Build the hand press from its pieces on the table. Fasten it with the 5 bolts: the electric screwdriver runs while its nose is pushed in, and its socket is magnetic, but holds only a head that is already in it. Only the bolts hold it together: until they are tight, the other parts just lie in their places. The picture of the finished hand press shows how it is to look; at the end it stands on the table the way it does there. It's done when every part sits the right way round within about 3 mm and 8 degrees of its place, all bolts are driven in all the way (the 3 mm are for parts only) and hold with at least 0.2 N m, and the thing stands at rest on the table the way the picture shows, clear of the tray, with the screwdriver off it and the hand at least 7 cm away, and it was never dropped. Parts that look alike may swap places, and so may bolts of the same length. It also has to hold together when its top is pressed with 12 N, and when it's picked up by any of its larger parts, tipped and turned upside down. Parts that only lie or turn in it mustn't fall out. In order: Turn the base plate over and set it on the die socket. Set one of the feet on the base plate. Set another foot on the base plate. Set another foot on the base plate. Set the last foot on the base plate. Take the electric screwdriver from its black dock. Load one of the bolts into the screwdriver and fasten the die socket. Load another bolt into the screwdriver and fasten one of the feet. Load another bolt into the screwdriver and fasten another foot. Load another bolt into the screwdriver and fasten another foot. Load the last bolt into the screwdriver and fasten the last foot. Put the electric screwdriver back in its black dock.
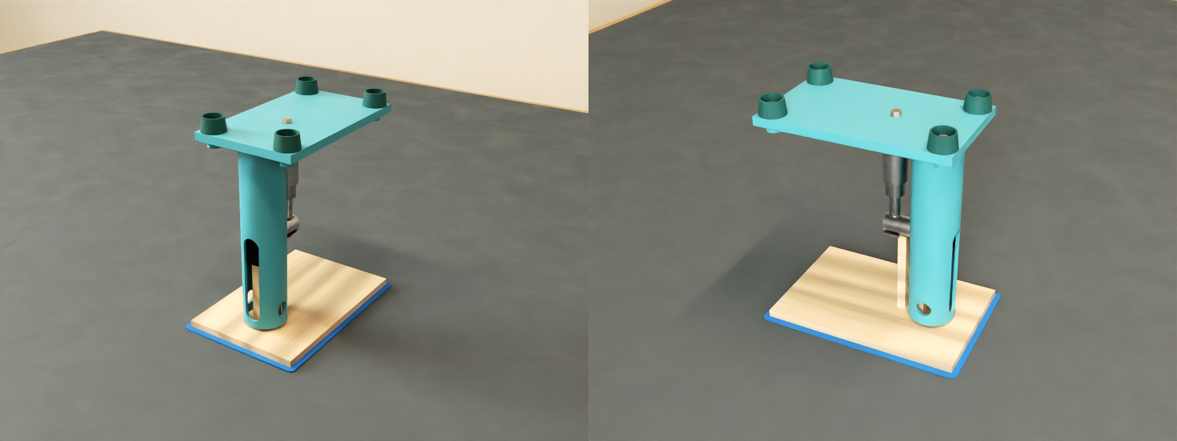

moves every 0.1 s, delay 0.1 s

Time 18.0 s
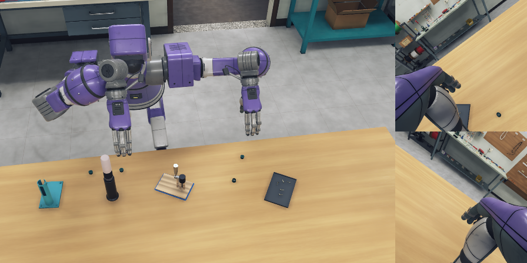C546 R453743480500600500516500401096t515488623i521606624m504606625r487607622e386737513 L554767527500600500484500599096t515512623i521394624m504394625r487393622e570764607

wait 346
B500502500
B499506500
B499511500
B498516500
B498521500
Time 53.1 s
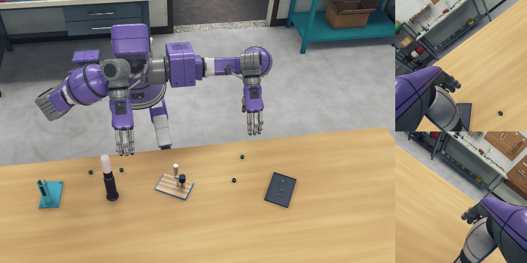C546 R455743481500600500516500401096t515488623i521606624m504606625r487607622e389737513 L557767527500600500484500599096t515512623i521394624m504394625r487393622e572764607

B497524501
B496528501
B496531500
B496533500
B496535500
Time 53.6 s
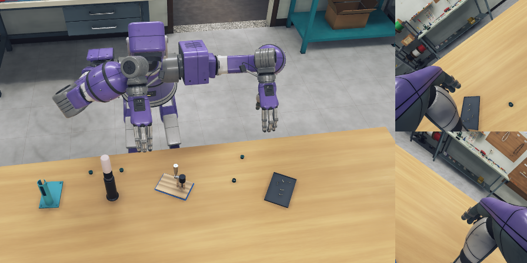C546 R470743485500600500516500401096t515488623i521606624m504606625r487607622e402737517 L571767532500600500484500599096t515512623i521394624m504394625r487393622e585764611

B496536501
B496538501
B496538501
B496538500
B495536500
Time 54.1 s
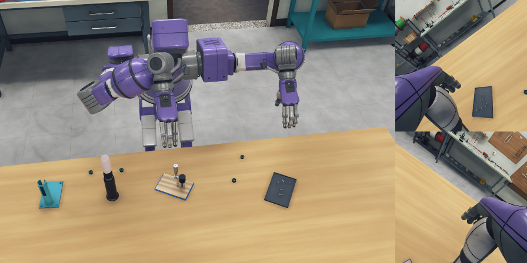C546 R490743491500600500517500401096t515488623i521606624m504606625r487607622e421737522 L591767537500600500483500599096t515512623i521394624m504394625r487393622e604764617

B495534500
B496532500
B497529500
B497525501
B498521501
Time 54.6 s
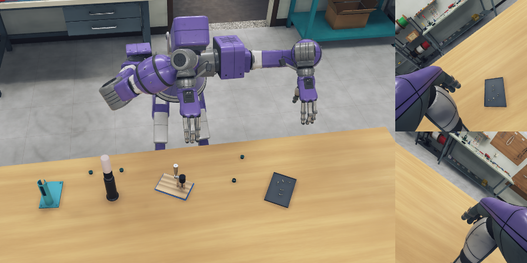C546 R507743496500600500517500401096t515488623i521606624m504606625r487607622e439737527 L608767542500600500483500599096t515512623i521394624m504394625r487393622e622764622

B498517500
B498513500
B499509500
hold
hold
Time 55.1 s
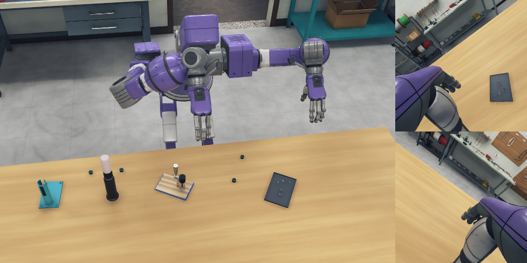C546 R514743498500600500517500401096t515488623i521606624m504606625r487607622e447737530 L615767545500600500483500599096t515512623i521394624m504394625r487393622e630764625

hold
hold
hold
hold
hold
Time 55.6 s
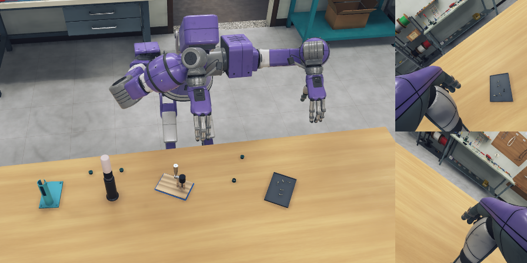C546 R514743498500600500517500401096t515488623i521606624m504606625r487607622e447737530 L615767545500600500483500599096t515512623i521394624m504394625r487393622e630764625

hold
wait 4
R500497500 L500497500
R500491501e497487504 L500491501
R500483502e496477506 L500483501
R499476501499500500500e496471507 L500477501499500500500
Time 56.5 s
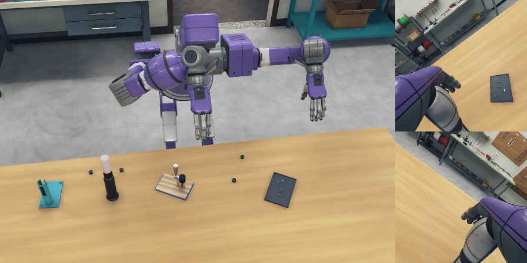C546 R514740498500600500517500401096t515488623i521606624m504606625r487607622e447735531 L615764545500600500483500599096t515512623i521394624m504394625r487393622e630762625

R500472500e497468507 L500472500
R500470500e498467507 L500471500e498462507
R500468500e499465506 L500469500
R500471500e498468505 L500471500
R501476499e498472503 L500475499
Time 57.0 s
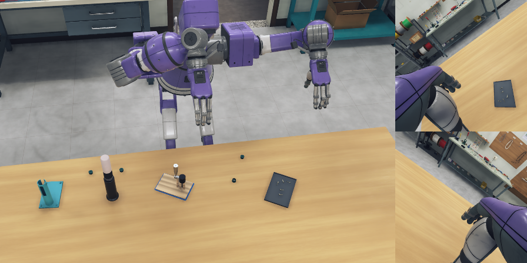C546 R513724498500600499517499401096t515488623i521606624m504606625r487607622e446718535 L615748545500600499483501599096t515512623i521394624m504394625r487393622e629743629

R501483499e498479501 L500483499e499471506
R500491499e498486499 L500490499
R500499499501500500500 L500497499500500500500
L500501499501500500500
hold
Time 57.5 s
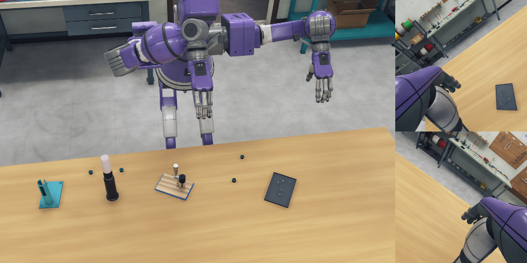C546 R514719498500600500517500401096t515488623i521606624m504606625r487607622e446708536 L615742544500600500483500599096t515512623i521394624m504394625r487393622e629731631

hold
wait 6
L500500500
hold
hold
hold
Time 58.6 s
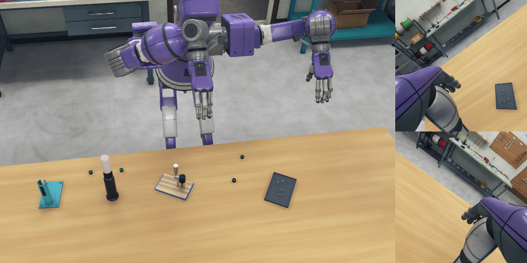C546 R514719498500600500517500401096t515488623i521606624m504606625r487607622e446708536 L615742545500600500483500599096t515512623i521394624m504394625r487393622e629730632

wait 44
R500501500501500499500
R501504500502500497500
R501508501504500496500
R502511503507499494500
R502512504509499492500
R503514504511499491500
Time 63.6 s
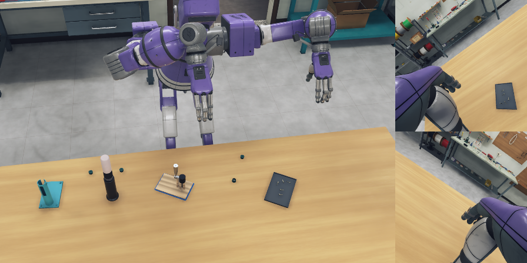C546 R515722499506600506518505402096t515488623i521606624m504606625r487607622e444711535 L615742545500600500483500599096t515512623i521394624m504394625r487393622e629730632

R503516505513500489500
R503517507515500487500
R502517509516500486500
R501517510518501484500
R500515511521502483500
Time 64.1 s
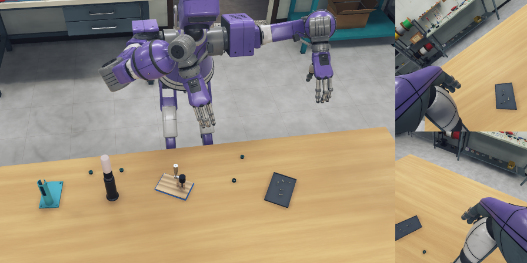C546 R517730503527591531522525406096t515488623i521606624m504606625r487607622e439722532 L615742545500600500483500599096t515512623i521394624m504394625r487393622e629730632

R498513511523503482500
R495511512525504481500
R492508511526505481500
R489506511529506480500
R486503510530506480500e480539510
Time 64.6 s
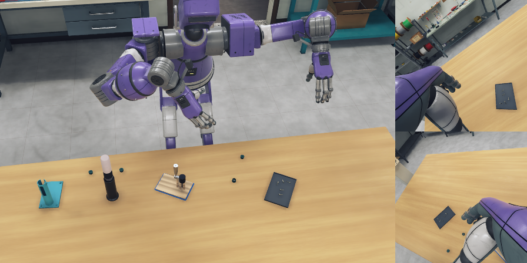C546 R516735511556557561530554422096t515488623i521606624m504606625r487607622e429739533 L615742545500600500483500599096t515512623i521394624m504394625r487393622e629730632

R481500507531507480500
R477497505532508480500
R472495503534508481500e476535520
R468493501535508482500
R463492498536508482500
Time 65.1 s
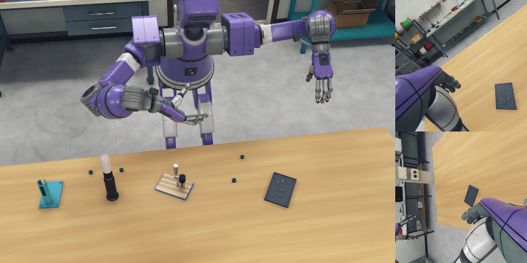C546 R506732515575492566546577456096t515488623i521606624m504606625r487607622e416759541 L615742545500600500483500599096t515512623i521394624m504394625r487393622e629730631

R460490496536508482500e474526531
R456491494537508483500
R454492493537507483500
R453492492537506484500e476512537
R455492492537504484500
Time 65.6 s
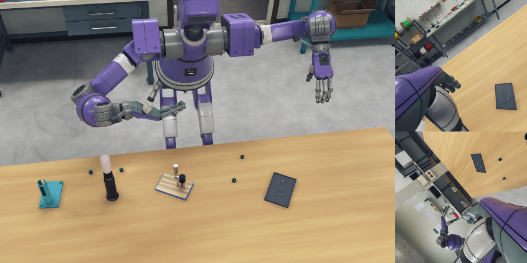C546 R484724511570434527568573501096t515488623i521606624m504606625r487607622e401771559 L615742545500600500483500599096t515512623i521394624m504394625r487393622e629730632

R455492491538503483500
R457493490539500482500
R458494489541497480500
R459496487541495478500
R458499485543492475500
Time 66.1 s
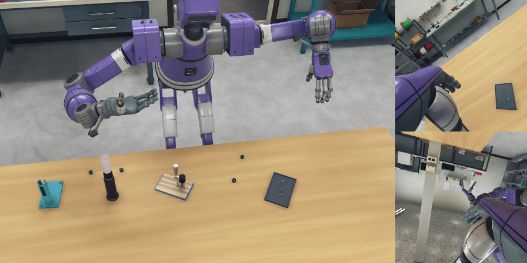C546 R459720504546417468586532540096t515488623i521606624m504606625r487607622e391772577 L615742545500600500483500599096t515512623i521394624m504394625r487393622e629730631

R458503485543490472500e491500525
R458507485541489470500e492500524
R458512485541487467500e494499524
R459515486539487466500e495498523
R461518488537487465500e495496522
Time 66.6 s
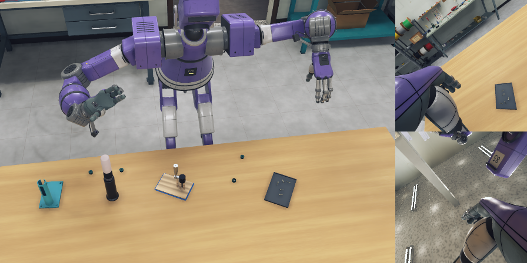C546 R436723493522449417571450550096t515488623i521606624m504606625r487607622e386771591 L615742545500600500483500599096t515512623i521394624m504394625r487393622e629730632

R465521490534487466500e495496520
R468522492533487465500e495494519
R472522494530488466500e496492518
R474522495528488465500e496491516
R477522497525490466500e496490514
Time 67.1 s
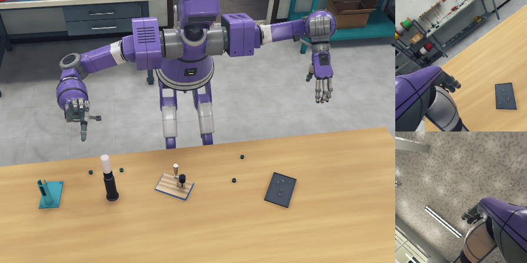C546 R418736488528495404511401509096t515488623i521606624m504606625r487607622e382766602 L615742545500600500483500599096t515512623i521394624m504394625r487393622e629730632

R480522498524491467500e497490514
R483520499523491468500e497489512
R485520500521492469500e497489510
R488520501519494470500e498489509
R491516501516495472500e498489507
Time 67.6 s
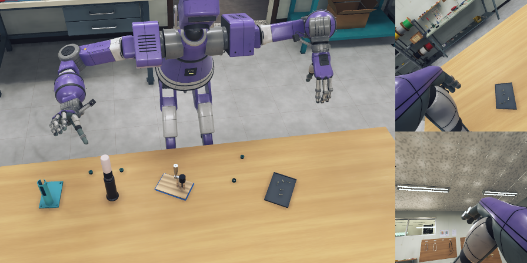C546 R408748487549512414455419463096t515488623i521606624m504606625r487607622e381760608 L615742545500600500483500599096t515512623i521394624m504394625r487393622e629730632

R493516501515495473500e498488506
R494516501515496475500e498490505
R495513502513497477500e498490504
R496512502512497480500
R498510502510498482500e499491502
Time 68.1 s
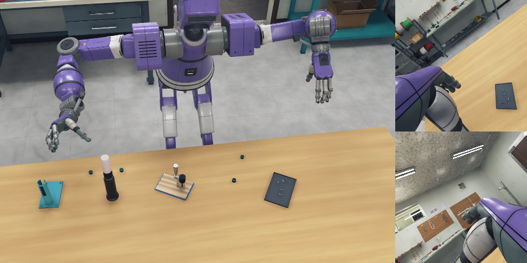C546 R405757488561508421429462441096t515488623i521606624m504606625r487607622e380755611 L615742545500600500483500599096t515512623i521394624m504394625r487393622e628730632

R498509501508499484500
R499509501507499486500e499492500
R499507501506499489500
R500505501505499491500
R499503501503500494500
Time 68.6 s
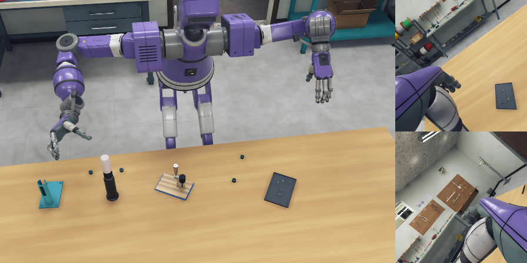C546 R405761489565501424425493435096t515488623i521606624m504606625r487607622e379751612 L615742545500600500483500599096t515512623i521394624m504394625r487393622e628730632

R499502501502500497500
hold
hold
R500500500500500500500
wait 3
R504499499
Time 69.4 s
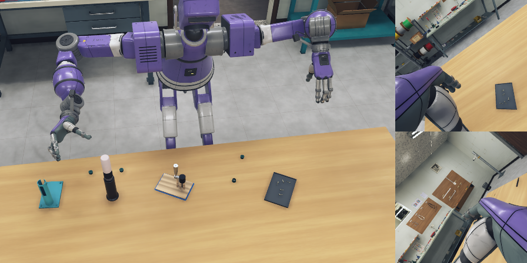C546 R404762489566500425425500434096t515488623i521606624m504606625r487607622e379751613 L615742545500600500483500599096t515512623i521394624m504394625r487393622e628730632

R515498498
R527499497
R531501497
R521502498
R509501499
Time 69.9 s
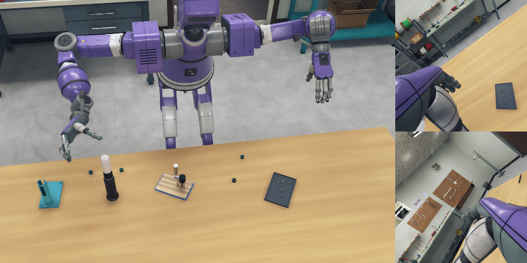C546 R415762488566500425425500434096t515488623i521606624m504606625r487607622e379747608 L615742545500600500483500599096t515512623i521394624m504394625r487393622e628730632

hold
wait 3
R500500500
R502501500500500499500
R505502498501499498500
R510505495501498497500
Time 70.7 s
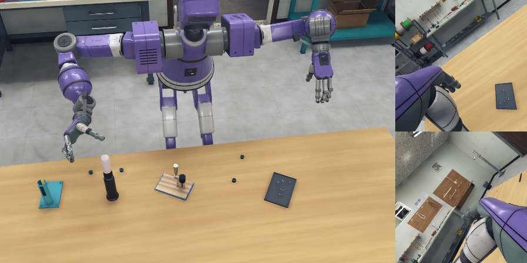C546 R416762488566500424424500434096t515488623i521606624m504606625r487607622e379747607 L615742545500600500483500599096t515512623i521394624m504394625r487393622e628730632

R516507493501497495500
R521509491502497494500
R525510490502496493500e502501477
R530511489503495493500
R531511489503495493500
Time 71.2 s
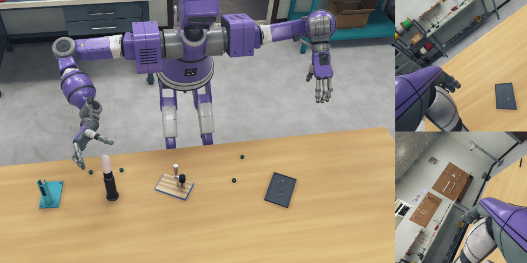C546 R426766484569495428429509430096t515488623i521606624m504606625r487607622e379747598 L615742545500600500483500599096t515512623i521394624m504394625r487393622e628730632

R532510489503495493500e506491468
R530509490503496495500e508486467
R527509492504496497500e509480468
R522508493504497498500e511475469 Le500501500
R516505494502498500500e512471471
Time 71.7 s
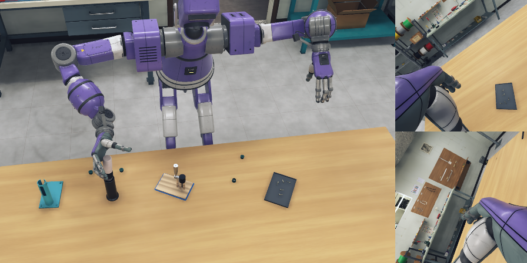C546 R442771479575492434436521426096t515488623i521606624m504606625r487607622e382741582 L615742545500600500483500599096t515512623i521394624m504394625r487393622e629731631

R510502497501499502500e514467475 Le498499501
R505501502501499503500e516462479
R495497505500500504500e516459486 Le498498503
R486487507499501505500e517454493
R481485507498502505500e517457496
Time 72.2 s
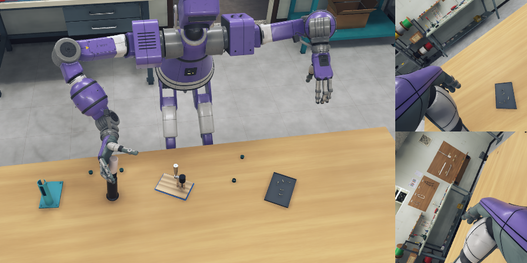C546 R446773479577497436438520424096t515488623i521606624m504606625r487607622e389725570 L615742545500600500483500599096t515512623i521394624m504394625r487393622e629730632

R475484507497504506500e517461500
R471480508497505505500e516463504
R469478509497505505500e515467508
R467475509496506505500e514469510
R469476510496506504500e512474511
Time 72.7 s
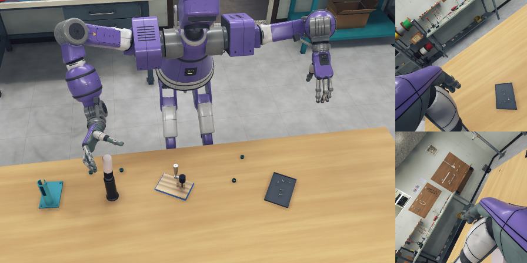C546 R432764483573501432432510428096t515488623i521606624m504606625r487607622e398704571 L615742545500600500483500599096t515512623i521394624m504394625r487393622e629730632

R473477510496505503500e510479511
R476480509496504502500e509483510
R482484507497504501500
R487488505498503501500
R493494503e502495503
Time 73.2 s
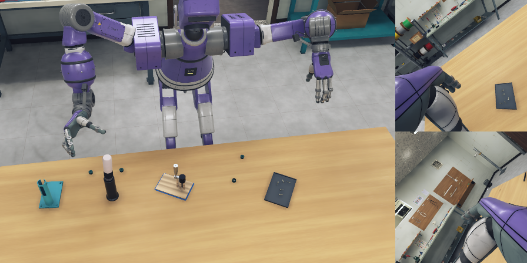C546 R418752487566500425425501434096t515488623i521606624m504606625r487607622e403693577 L615742545500600500483500599096t515512623i521394624m504394625r487393622e629730632

hold
hold
hold
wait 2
R500500500
R497499500
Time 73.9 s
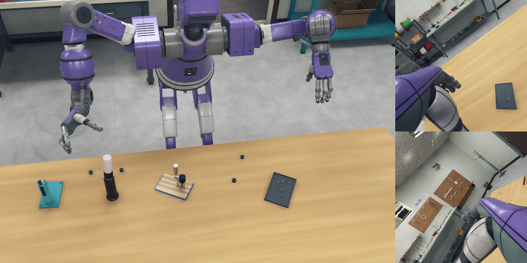C546 R416751488566500425425501434096t515488623i521606624m504606625r487607622e404691578 L615742545500600500483500599096t515512623i521394624m504394625r487393622e629730632

R491497501499501500500e491504512
R484496502e481510522
R480496503e476515528
R480499503e476519529
R483503502e477522526
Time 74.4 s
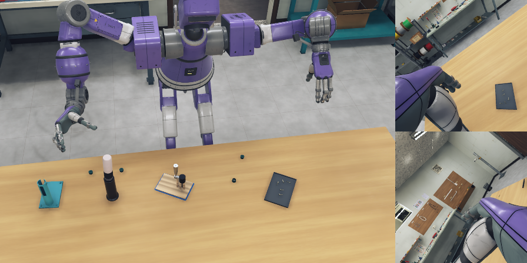C546 R410749489565499424424500435096t515488623i521606624m504606625r487607622e397695585 L615742545500600500483500599096t515512623i521394624m504394625r487393622e629730632

R488504501e483520519
R493503500e489514512
R497502500501499500500
hold
R500500500500500500500
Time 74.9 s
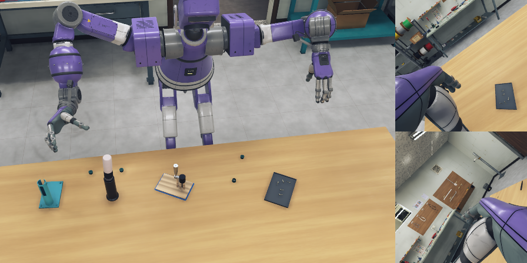C546 R404751489566500425425500434096t515488623i521606624m504606625r487607622e389703594 L615742545500600500483500599096t515512623i521394624m504394625r487393622e629730632

hold
hold
hold
R501500499
R509500498499500500500
R524499497498499499500
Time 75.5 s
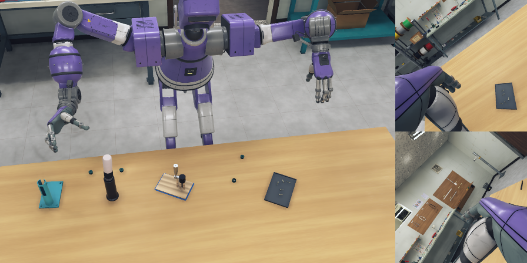C546 R405750489566500424424500434096t515488623i521606624m504606625r487607622e389703594 L615742545500600500483500599096t515512623i521394624m504394625r487393622e629730632

R540498497497499499500
R553498499497500499500
R557499503e496513488
R554501508501501500500
R545502510503500501500e497511492
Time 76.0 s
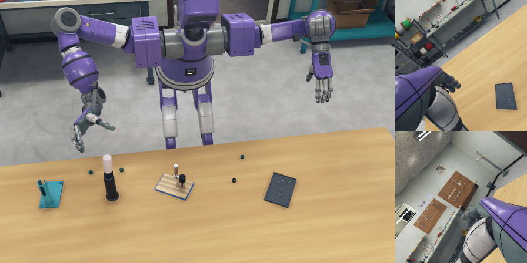C546 R429750489566496425424499434096t515488623i521606624m504606625r487607622e388708590 L615742545500600500483500599096t515512623i521394624m504394625r487393622e629730632

R532502509503499502500
R516501506502499501500e498505498
R505501502
hold
hold
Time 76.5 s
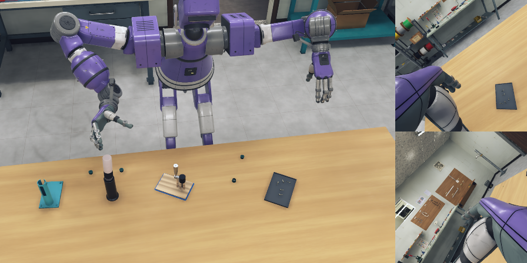C546 R441751492566500425425500434096t515488623i521606624m504606625r487607622e387711587 L615742545500600500483500599096t515512623i521394624m504394625r487393622e629730632

hold
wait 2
R504499500500498500500
R514498500499494499500
R526496501498488497500
R537494504498482497500e497512496
